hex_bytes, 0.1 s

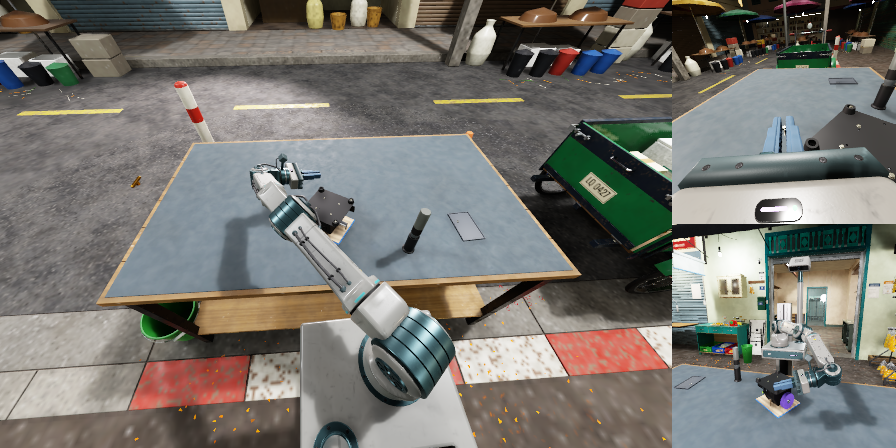R -77 594 731, 92 21 34, 34 0 -94, 6. Base. Camera 757, 0 78 62, 100 0 0

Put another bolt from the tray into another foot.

7D17F77F480080C7FEFFF800800800
